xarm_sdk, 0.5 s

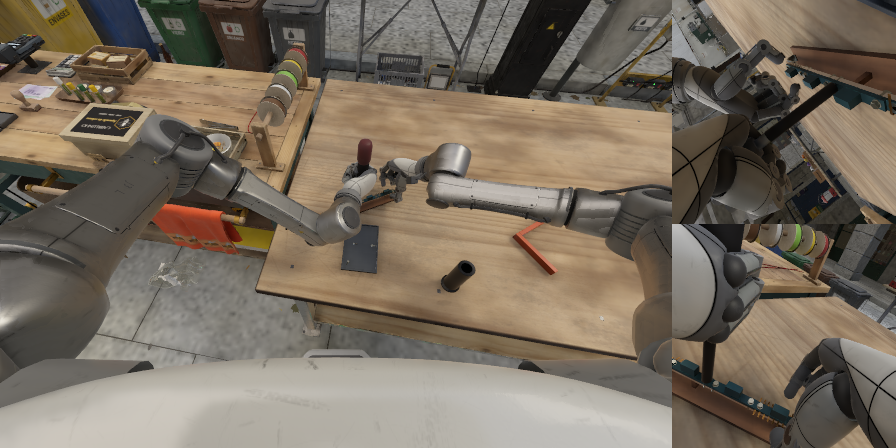R 641 -156 37, -10 24 -97, 92 40 1, 21, tips 15 25 122, 17 77 123, 7 47 80, -11 43 71. L 663 -36 130, 93 36 -10, -34 93 12, 0, tips 23 -69 112, 22 -45 68, 6 -43 69, -11 -40 63. Base. Head 0 58. Camera 125 -1 683, 53 0 -85, 0 -100 0
right.set_servo_cartesian([640.7, -156.3, 37.1, 179.7, -15.0, 113.5])
right.set_gripper_position(169)
right.move_thumb(15.5, 25.0, 122.3)
right.move_index(17.2, 76.6, 123.4)
right.move_middle(6.7, 46.9, 79.7)
right.move_ring(-10.7, 43.3, 71.5)
left.set_servo_cartesian([662.9, -36.4, 130.5, 129.9, 81.1, 150.5])
left.set_gripper_position(0)
left.move_thumb(23.5, -68.5, 112.4)
left.move_index(22.3, -45.2, 68.4)
left.move_middle(5.9, -43.3, 69.1)
left.move_ring(-11.0, -40.5, 63.1)
base.move(0.0, 0.0, 0.0)
head.move(0.0, 58.1)

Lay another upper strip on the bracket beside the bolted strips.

right.set_servo_cartesian([640.8, -156.5, 36.9, 179.7, -15.0, 113.5])
right.set_gripper_position(167)
right.move_thumb(15.4, 25.4, 122.4)
right.move_index(17.1, 76.2, 123.3)
right.move_middle(6.7, 46.9, 79.8)
right.move_ring(-10.7, 43.0, 70.9)
left.set_servo_cartesian([662.6, -37.2, 131.7, 127.1, 81.5, 147.9])
left.move_thumb(24.4, -70.9, 110.8)
left.move_index(22.0, -45.1, 66.4)
left.move_middle(5.9, -49.5, 66.2)
left.move_ring(-11.0, -42.4, 61.0)
base.move(0.0, 0.1, 0.0)
